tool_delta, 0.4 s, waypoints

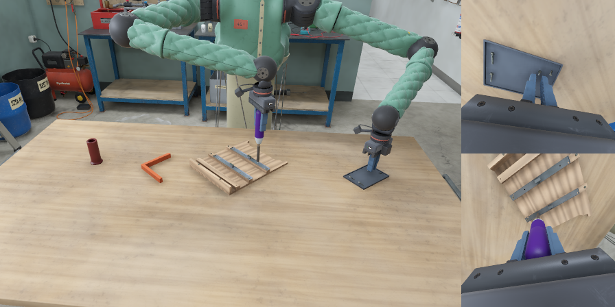R 109 571 1118, -2 100 -1, -41 0 91, 33. L 541 732 1086, 0 100 1, 79 0 62, 11. Base. Camera 760, 0 53 85, 100 0 0

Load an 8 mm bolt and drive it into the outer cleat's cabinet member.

R500501503500500500467 L500500500 B500500500
